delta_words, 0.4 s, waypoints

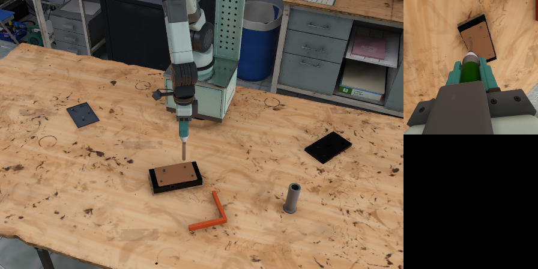R -38 936 1093, -1 100 0, 5 0 -100, 33. Camera 1161, 2 66 75, 100 -3 0

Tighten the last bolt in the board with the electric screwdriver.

R left 46 down 10 near 16 close 33
